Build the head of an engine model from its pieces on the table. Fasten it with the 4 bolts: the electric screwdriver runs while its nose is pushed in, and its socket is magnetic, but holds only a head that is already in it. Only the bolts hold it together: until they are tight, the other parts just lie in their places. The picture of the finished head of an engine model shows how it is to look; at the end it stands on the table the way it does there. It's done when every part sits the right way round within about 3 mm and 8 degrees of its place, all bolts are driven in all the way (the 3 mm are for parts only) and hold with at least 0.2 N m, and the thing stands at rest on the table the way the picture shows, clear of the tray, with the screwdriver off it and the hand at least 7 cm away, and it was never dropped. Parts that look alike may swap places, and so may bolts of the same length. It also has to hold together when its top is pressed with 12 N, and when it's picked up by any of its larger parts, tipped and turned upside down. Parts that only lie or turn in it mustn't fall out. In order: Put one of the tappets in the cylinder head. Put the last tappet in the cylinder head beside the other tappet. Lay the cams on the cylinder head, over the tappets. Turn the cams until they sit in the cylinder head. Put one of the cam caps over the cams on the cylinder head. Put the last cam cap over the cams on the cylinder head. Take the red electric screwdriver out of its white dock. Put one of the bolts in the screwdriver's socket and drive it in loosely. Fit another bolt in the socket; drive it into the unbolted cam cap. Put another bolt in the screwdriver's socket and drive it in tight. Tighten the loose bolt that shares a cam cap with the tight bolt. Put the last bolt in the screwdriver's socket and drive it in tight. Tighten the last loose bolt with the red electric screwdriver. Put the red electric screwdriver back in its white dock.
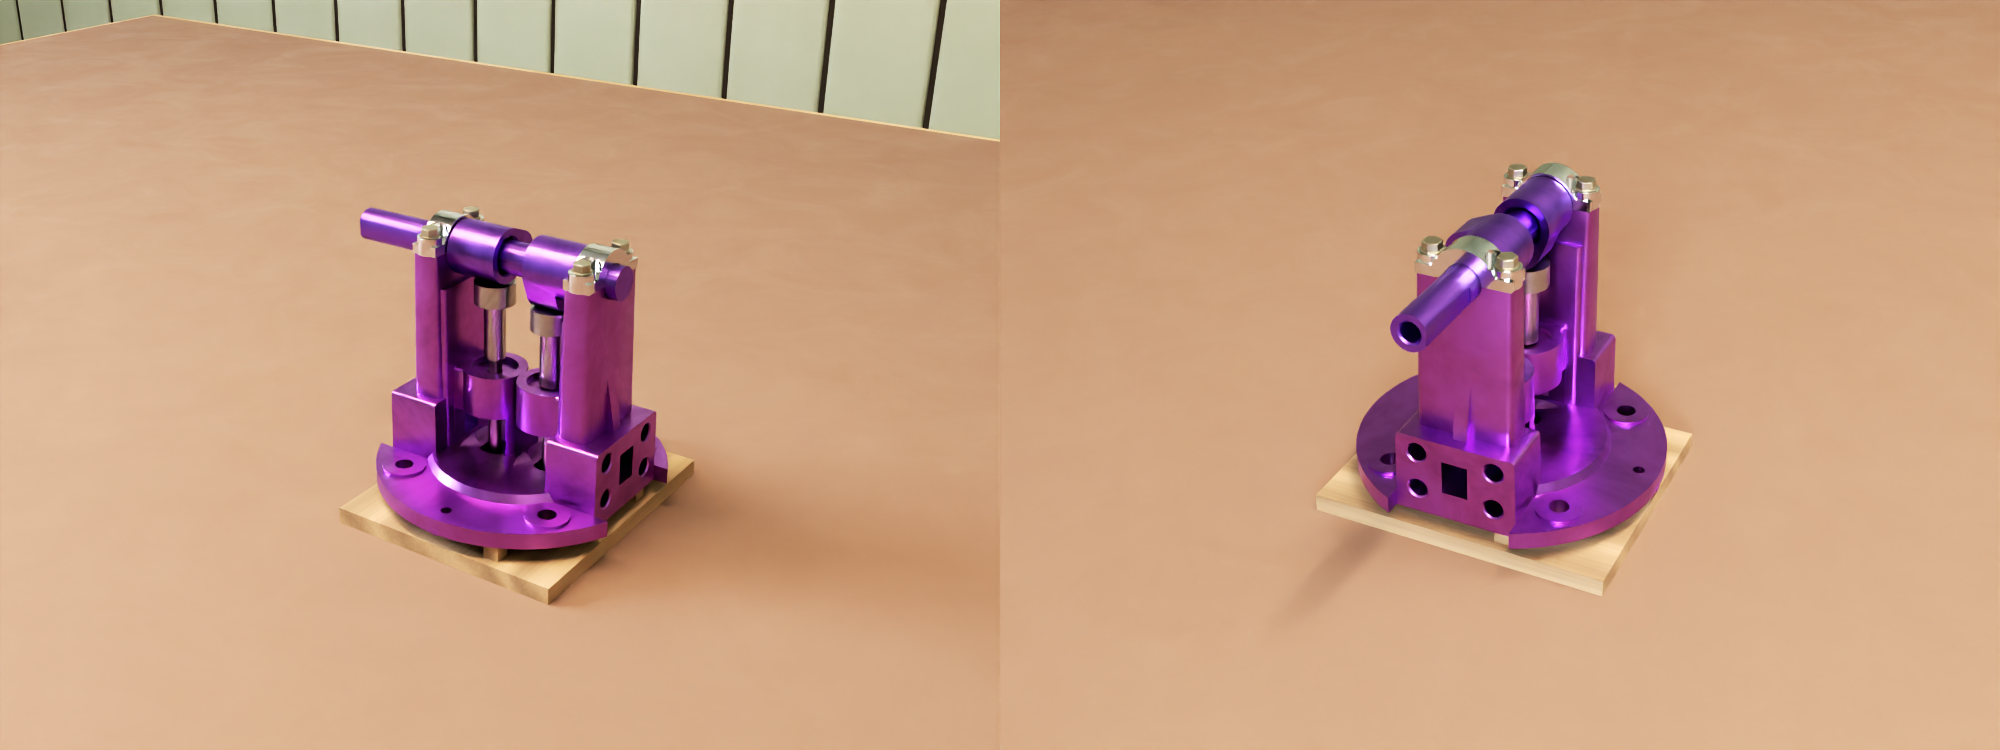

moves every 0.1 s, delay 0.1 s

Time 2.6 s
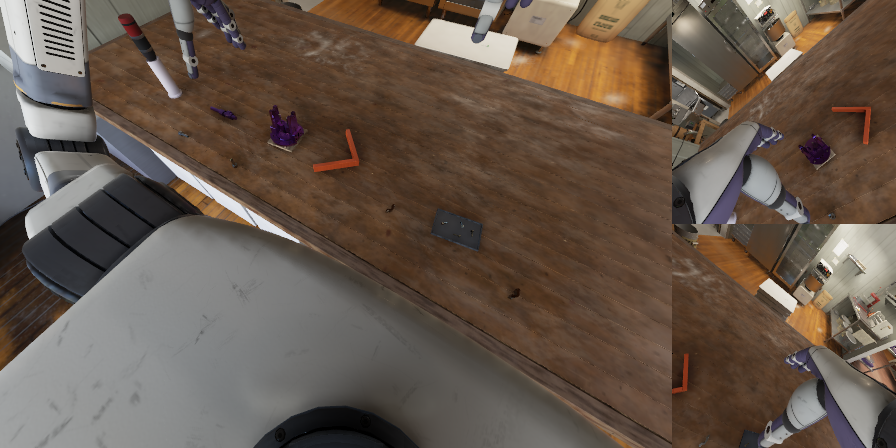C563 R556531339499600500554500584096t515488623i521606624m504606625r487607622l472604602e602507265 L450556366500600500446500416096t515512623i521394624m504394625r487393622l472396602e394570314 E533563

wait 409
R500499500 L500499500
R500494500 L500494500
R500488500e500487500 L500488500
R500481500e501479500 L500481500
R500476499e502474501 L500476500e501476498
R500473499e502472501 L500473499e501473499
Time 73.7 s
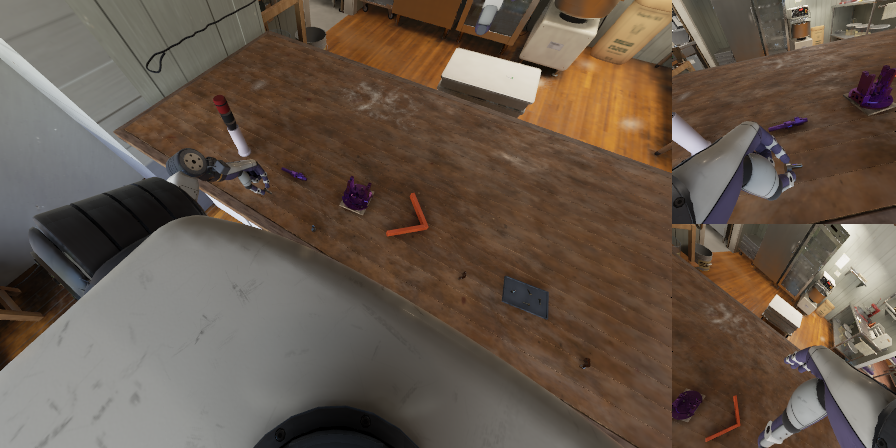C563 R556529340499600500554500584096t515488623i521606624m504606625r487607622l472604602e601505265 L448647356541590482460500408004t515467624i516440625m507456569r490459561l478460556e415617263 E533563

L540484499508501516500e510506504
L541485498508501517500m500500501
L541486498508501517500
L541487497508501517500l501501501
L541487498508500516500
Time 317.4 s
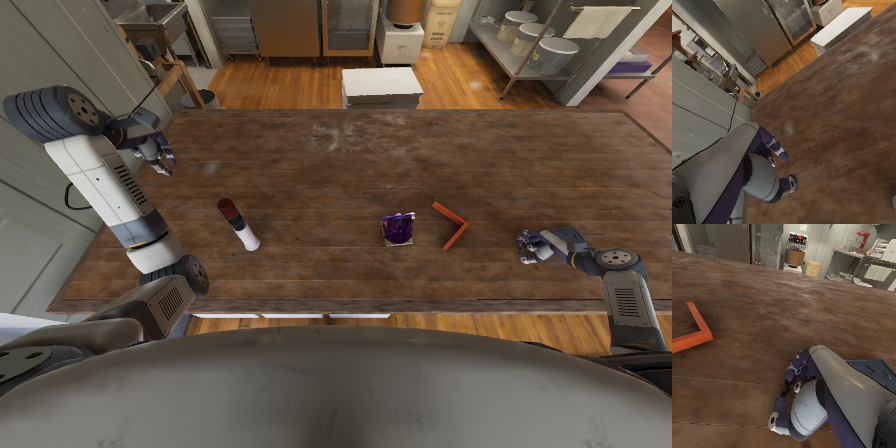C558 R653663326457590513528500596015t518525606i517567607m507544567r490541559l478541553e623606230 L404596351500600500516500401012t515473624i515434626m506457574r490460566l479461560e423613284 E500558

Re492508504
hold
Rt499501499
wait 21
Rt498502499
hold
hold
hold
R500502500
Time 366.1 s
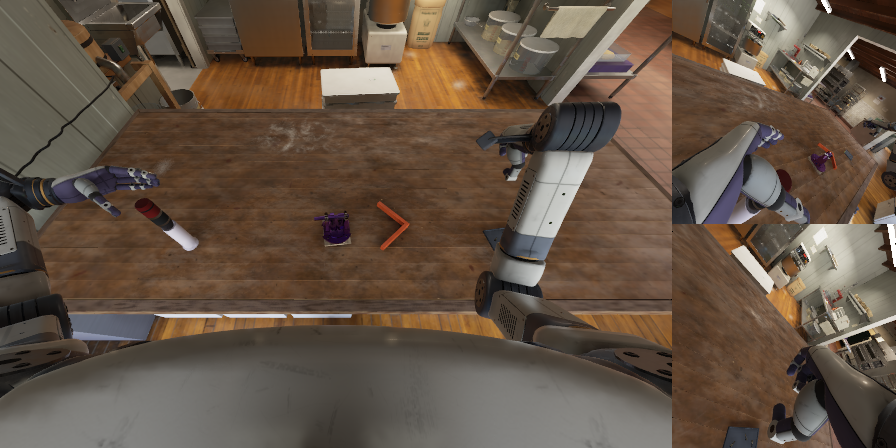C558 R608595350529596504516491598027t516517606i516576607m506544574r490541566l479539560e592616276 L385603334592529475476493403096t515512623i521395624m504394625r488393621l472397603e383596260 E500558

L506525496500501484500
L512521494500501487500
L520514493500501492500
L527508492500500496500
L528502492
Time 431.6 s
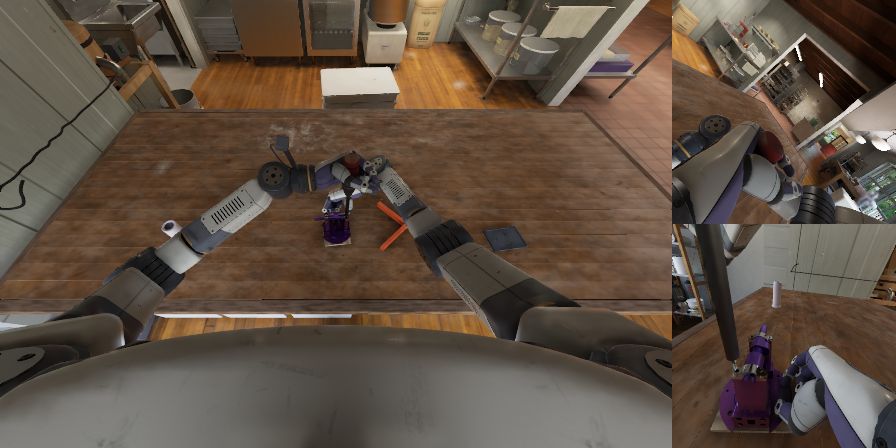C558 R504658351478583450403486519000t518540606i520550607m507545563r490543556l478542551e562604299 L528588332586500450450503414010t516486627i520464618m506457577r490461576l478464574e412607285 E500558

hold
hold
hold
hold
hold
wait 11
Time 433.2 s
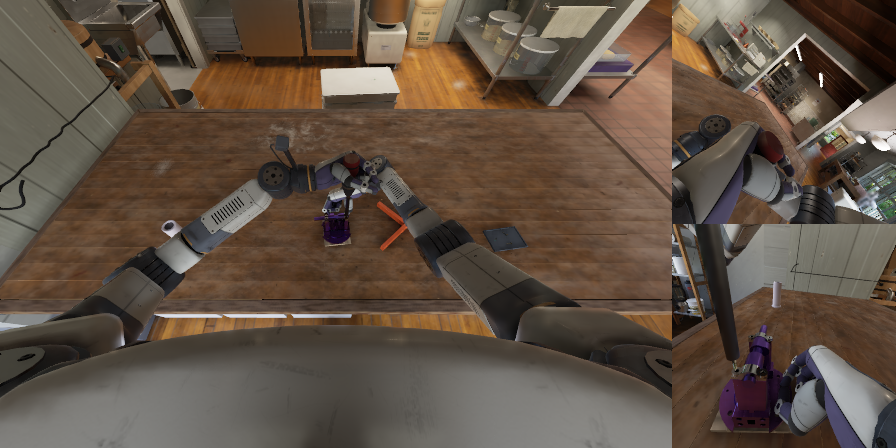C558 R504658351478583450403486519000t518540606i520550607m507545563r490543556l478542551e562604299 L528588332586500450450503414010t516486627i520464618m506457577r490461576l478464574e412607285 E500558

hold
hold
hold
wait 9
L500500500
L500501500
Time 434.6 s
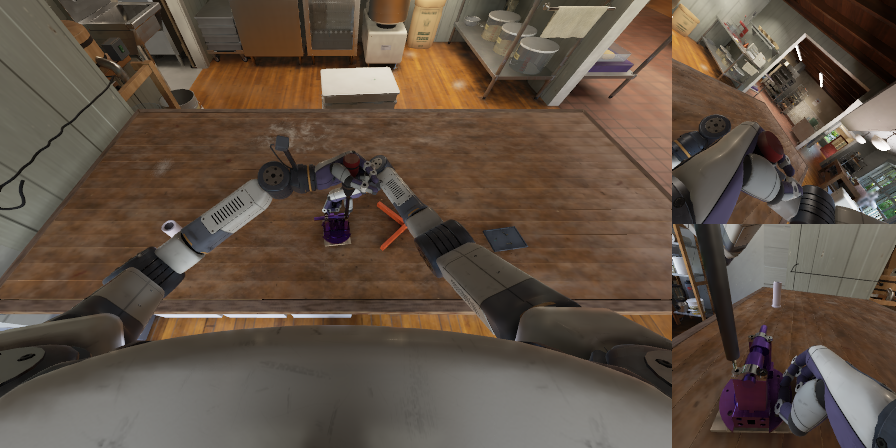C558 R504658351478583450403486519000t518540606i520550607m507545563r490543556l478542551e562604299 L528588332586500450450503414010t516486627i520464618m506457577r490461576l478464574e412607285 E500558

L500501500
L500501500
L500501500
L500501500
L500501500
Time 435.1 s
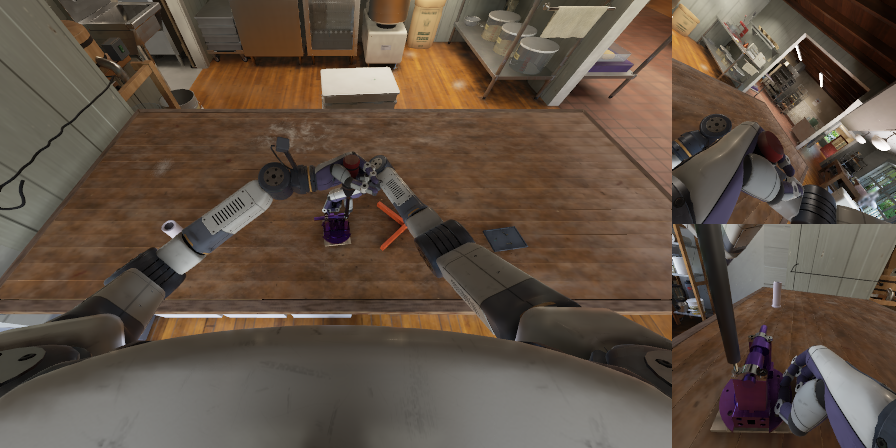C558 R504658351478583450403486519000t518540606i520550607m507545563r490543556l478542551e562604299 L528589332586500450450503414010t516486627i520464618m506457577r490461576l478464574e412607284 E500558

L499502500
hold
L500501500
L500501500
L500502500
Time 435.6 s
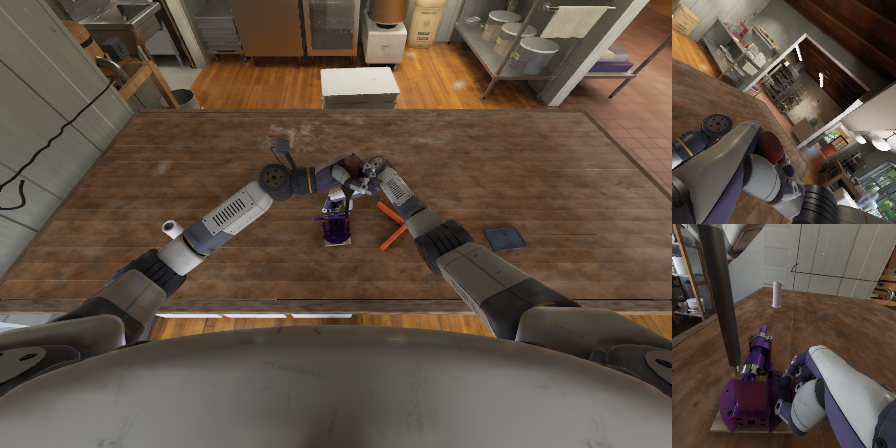C558 R504658351478583450403486519000t518540606i520550607m507545563r490543556l478542551e562604299 L528590332586500450450503414010t516486627i520464618m506457577r490461576l478464574e412608284 E500558

hold
hold
L500500499
L500501499
L500502500
hold
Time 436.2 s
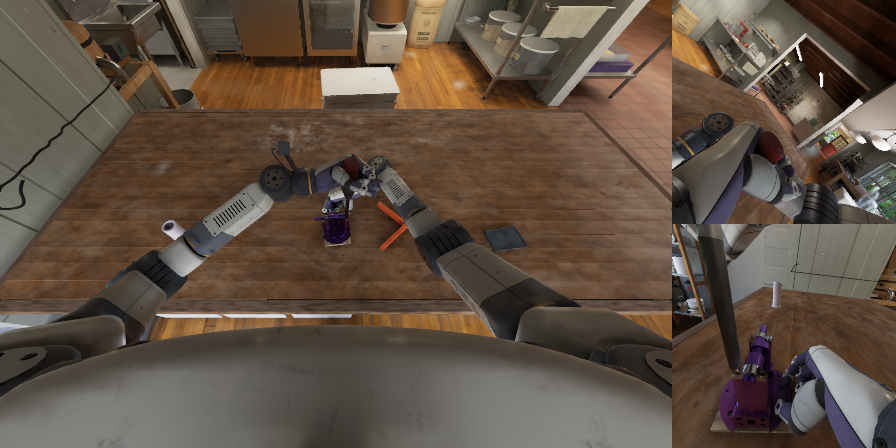C558 R504658351478583450403486519000t518540606i520550607m507545563r490543556l478542551e562604299 L528591332586500450450503414010t516486627i520464618m506457577r490461576l478464574e413608283 E500558

L500499500
hold
hold
hold
hold
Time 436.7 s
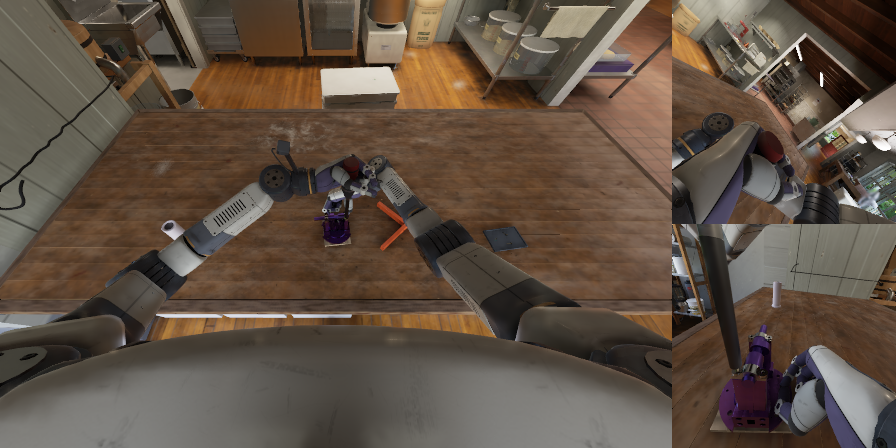C558 R504658351478583450403486519000t518540606i520550607m507545563r490543556l478542551e562604299 L528590332586500450450502414010t516486627i520464618m506457577r490461576l478464574e413608284 E500558

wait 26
Lt501496500
hold
hold
hold
Lt500497500
hold
hold
hold
hold
hold
hold
Lt499497500
hold
hold
hold
hold
Lt500497500
hold
hold
hold
L500499500
hold
hold
hold
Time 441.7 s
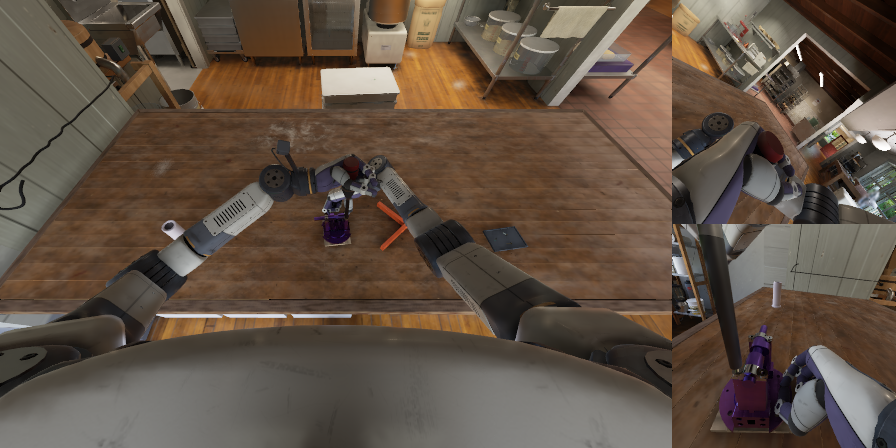C558 R504658351478583450403486519000t518540606i520550607m507545563r490543556l478542551e562604299 L528590332586500450450503414009t516485627i520464618m506457577r490461576l478464574e413608284 E500558

hold
L500500500
L500501500
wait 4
Li500501499
hold
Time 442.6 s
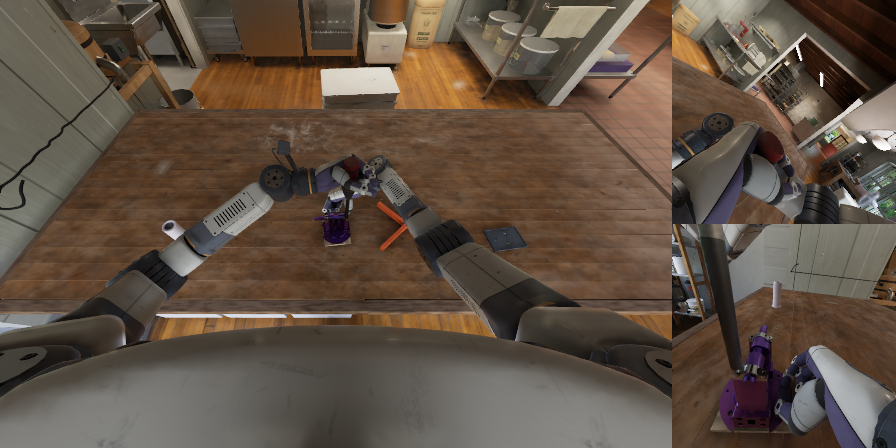C558 R504658351478583450403486519000t518540606i520550607m507545563r490543556l478542551e562604299 L528591332586501450450503414009t516485626i520464617m506457577r490461576l478464574e413608284 E500558

hold
Li500499500
Lt501497500
hold
Lt500497500
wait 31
L500500500
L500499500
hold
hold
hold
hold
hold
hold
L500500500501500500500
hold
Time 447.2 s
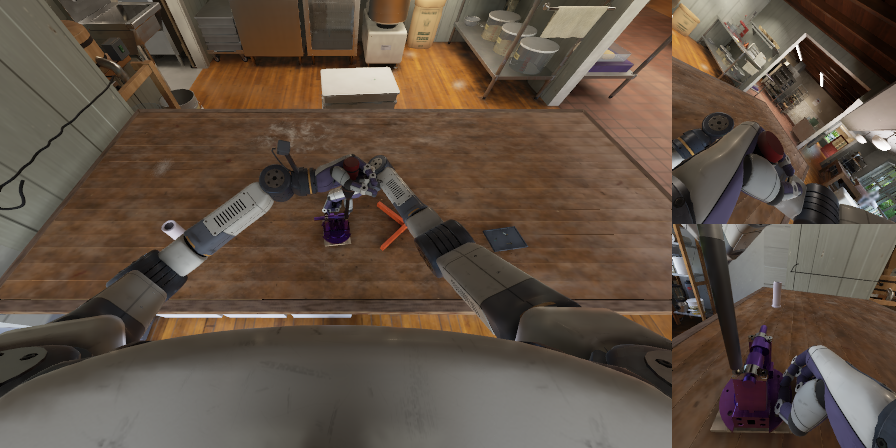C558 R504658351478583450403486519000t518540606i520550607m507545563r490543556l478542551e562604299 L528590332586500450450503414009t516484626i520463617m506457577r490461576l478464574e413608284 E500558

L500501499
hold
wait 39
L500500501
L500499501
L500498500
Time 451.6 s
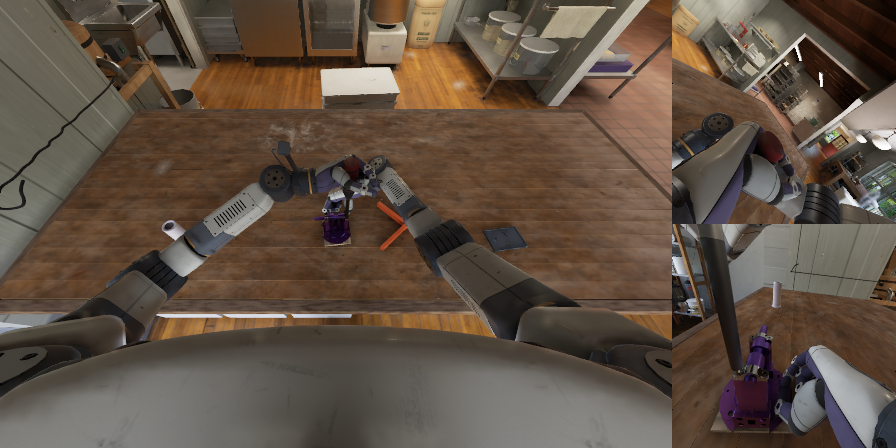C558 R504658351478583450403486519000t518540606i520550607m507545563r490543556l478542551e562604299 L528591332586501450450503414009t516484626i520463617m506457577r490461576l478464574e413608284 E500558

hold
L500498499
hold
hold
L500500500
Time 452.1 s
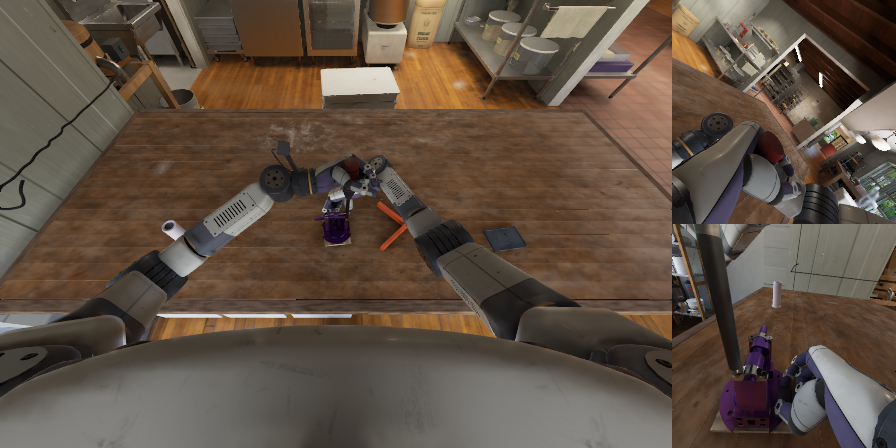C558 R504658351478583450403486519000t518540606i520550607m507545563r490543556l478542551e562604299 L528590332586500450450503414009t516484626i520463617m506457577r490461576l478464574e413608283 E500558

L500501500
hold
hold
L500500499
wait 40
L500502500
L500503500
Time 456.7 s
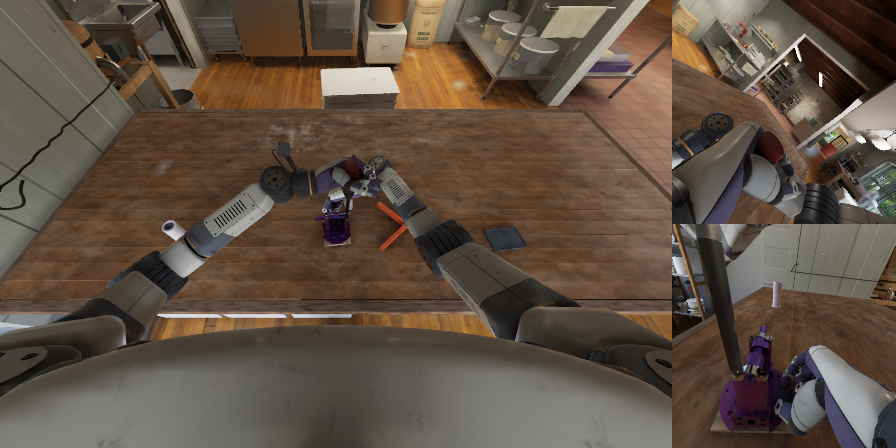C558 R504658351478583450403486519000t518540606i520550607m507545563r490543556l478542551e562604299 L528591332586501450450503414009t516484626i520463617m506457577r490461576l478464574e413609283 E500558

L500504500
L500505500
hold
L499504501
L499504501
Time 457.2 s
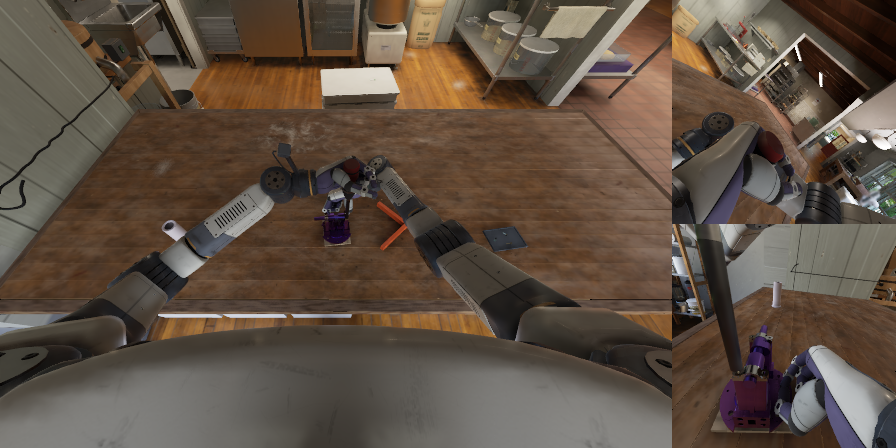C558 R504658351478583450403486519000t518540606i520550607m507545563r490543556l478542551e562604299 L528591332586501450450504414009t516484626i520463617m506457577r490461576l478464574e413609283 E500558

hold
L500505501
hold
hold
hold
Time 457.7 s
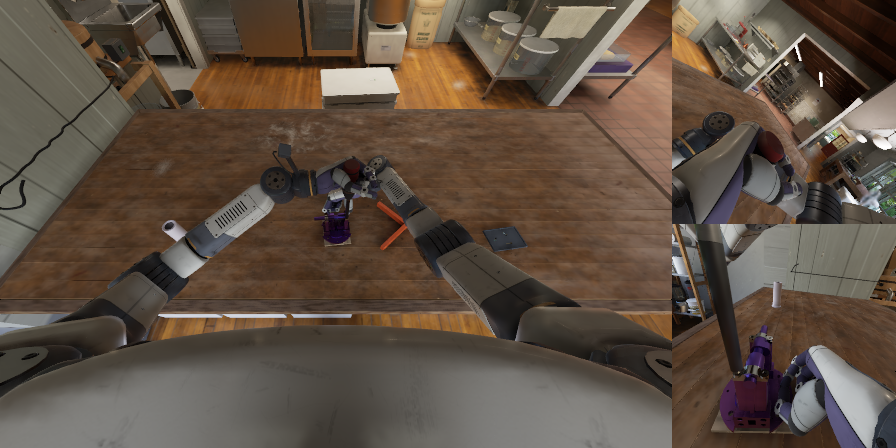C558 R504658351478583450403486519000t518540606i520550607m507545563r490543556l478542551e562604299 L528592332586501450450503414009t516484626i520463617m506457577r490461576l478464574e413609283 E500558

L499504501
hold
L499505501
hold
hold
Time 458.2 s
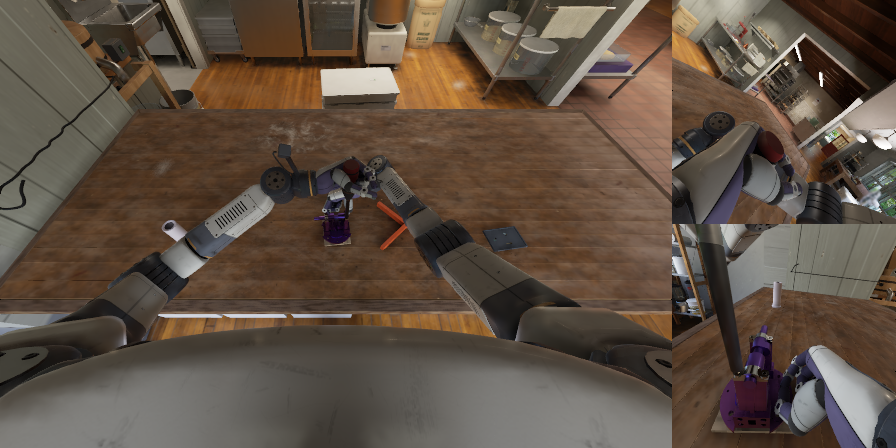C558 R504658351478583450403486519000t518540606i520550607m507545563r490543556l478542551e562604299 L528592332586501450450503414009t516484626i520463617m506457577r490461576l478464574e413609283 E500558

hold
hold
hold
Le525526480
hold
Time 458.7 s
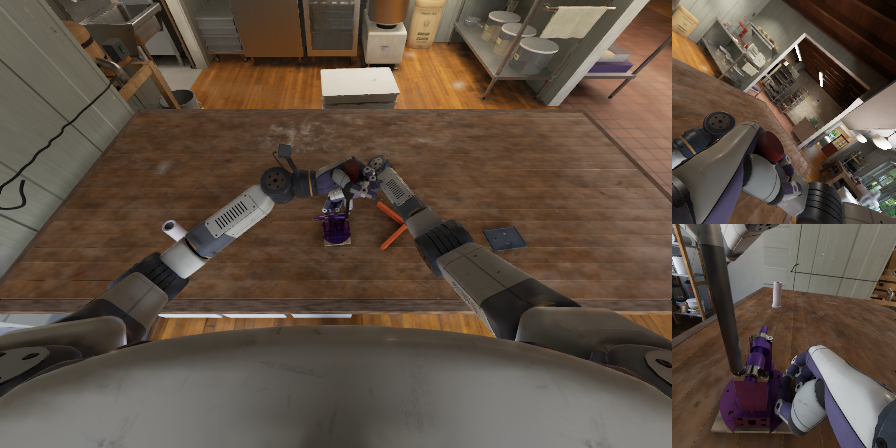C558 R504658351478583450403486519000t518540606i520550607m507545563r490543556l478542551e562604299 L528592332586501449449504414009t516484626i520463617m506457577r490461576l478464574e413609283 E500558

R500502500 L500505501499500500500
R500505501
R499506501 L499504501
R500505501
R500500500 L500500501500500500500
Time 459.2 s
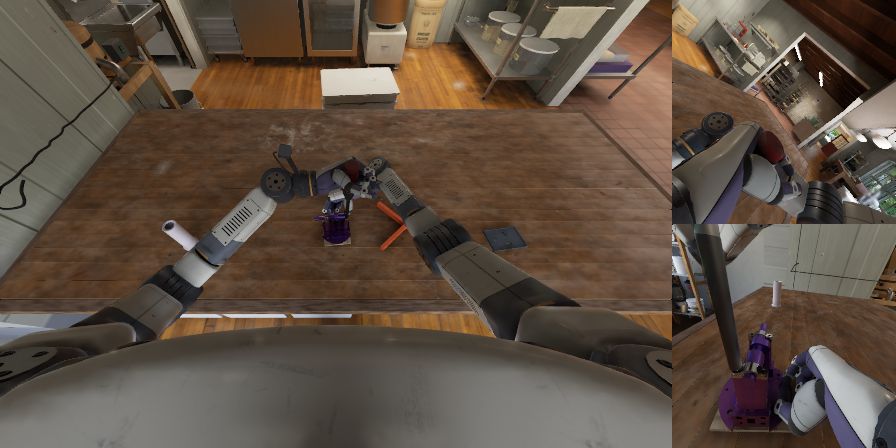C558 R504659352478583450403485519000t518540606i520550607m507545563r490543556l478542551e562604300 L528592332586501449449503414009t516484626i520463617m506457577r490461576l478464574e419615279 E500558

Ri502490494
R500501500
hold
hold
hold
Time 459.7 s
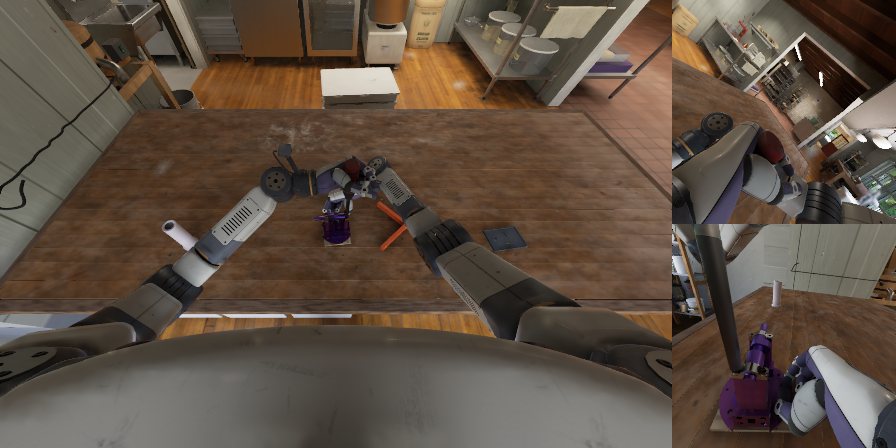C558 R504659351478584450403486519000t518541606i519550607m507545563r490543556l478542551e562604299 L528592332586501449449503414009t516484626i520463617m506457577r490461576l478464574e419615279 E500558

L500501501
R500502500 L500499501
L499497501
L499493501
L500488501
L500486500
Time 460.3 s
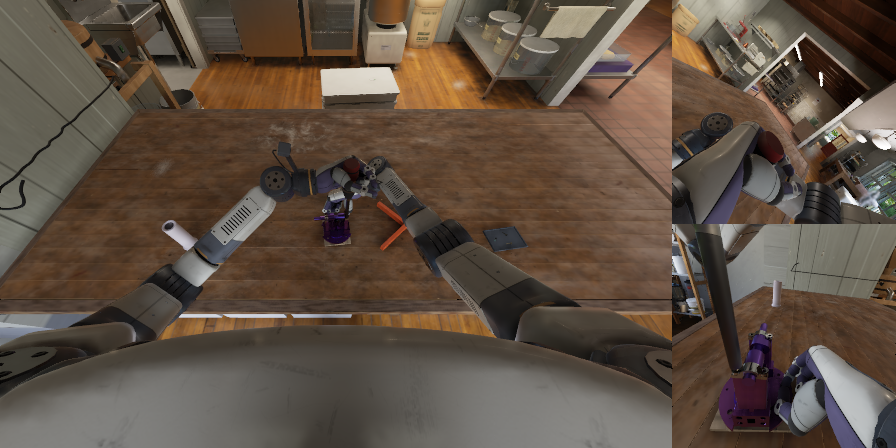C558 R504659351478583450403486519000t518540606i519550607m507545563r490543556l478542551e562604299 L528591332586501449449503414009t516484626i520463617m506457577r490461576l478464574e419615279 E500558

R500500500 L500487500
R500497500 L500489500
R500496499 L501492500
L501496500501500501500
hold
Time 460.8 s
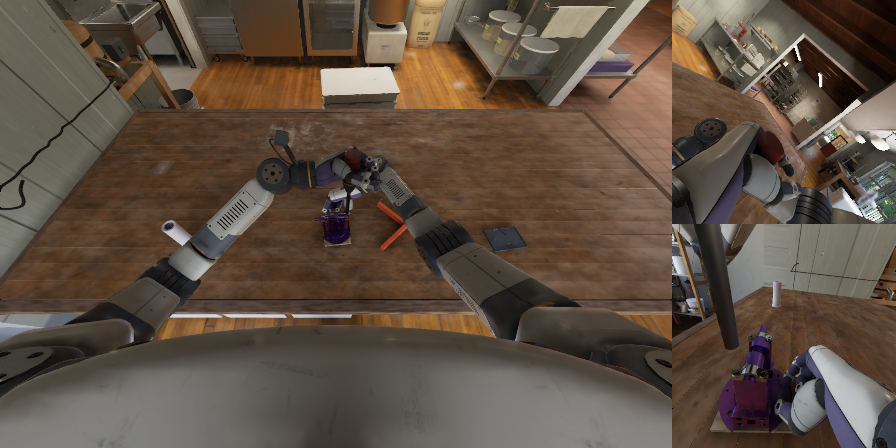C558 R504658351478583450403486519000t518540606i519550607m507545563r490543556l478542551e562605298 L528585332586501449449503414009t516484626i520463617m506457577r490461576l478464574e418613281 E500558

hold
hold
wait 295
L499497500
L499493500
L500484499
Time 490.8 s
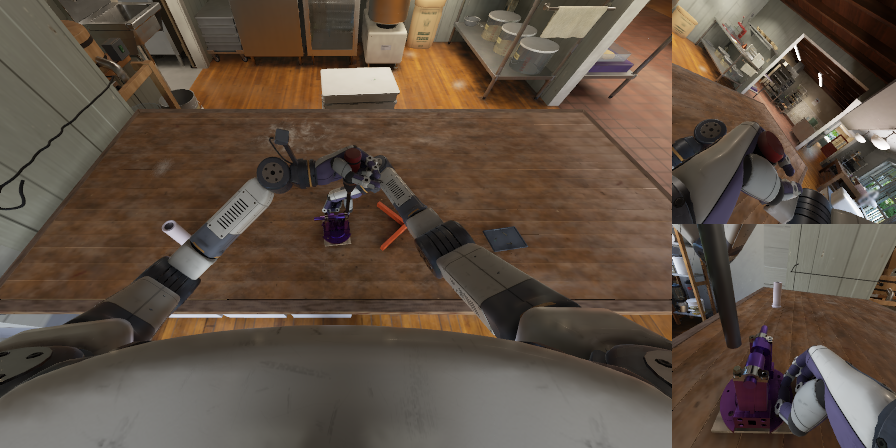C558 R504658351478583450403486519000t518540606i519550607m507545563r490543556l478542551e562605298 L528584332586501449449504414009t516484626i520463617m506457577r490461576l478464574e418612282 E500558

L500474499
L500466500
L500463500
L500467499
L500476499
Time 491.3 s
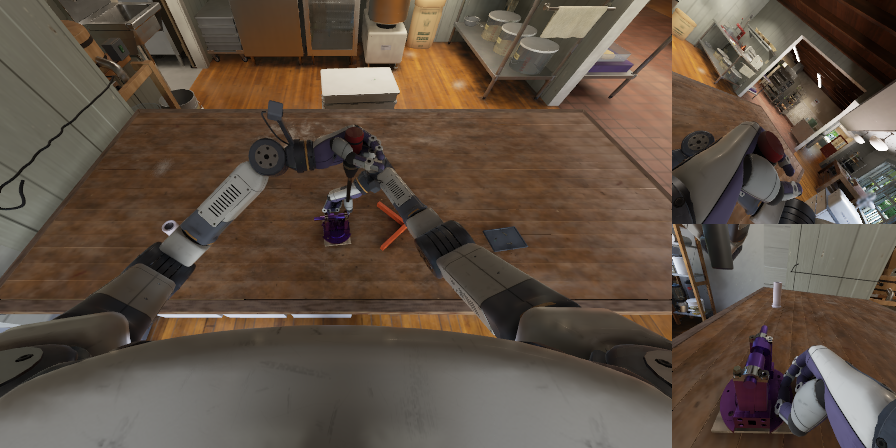C558 R504658351478583450403486519000t518540606i519550607m507545563r490543556l478542551e562605298 L528572332586501449449504414009t516484626i520463617m506457577r490461576l478464574e416606288 E500558

L500486499
hold
hold
hold
hold
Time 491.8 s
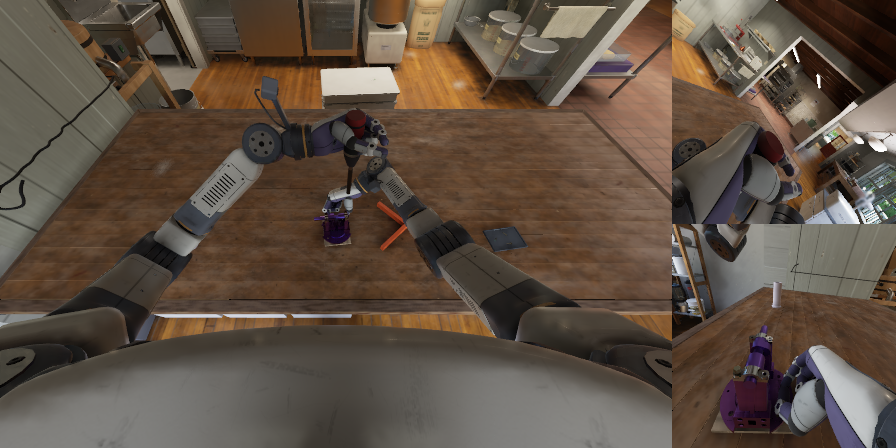C558 R504658351478583450403486519000t518540606i519550607m507545563r490543556l478542551e562605298 L528563332586501449449504414009t516484626i520463617m506457577r490461576l478464574e416603292 E500558

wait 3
R501499501
R501496503
R502492506
R504487510
R507483511500501499500t501509494i502492494r500500501
R511479510501503497500t500501498i500502498m500501503r500498504l501499503
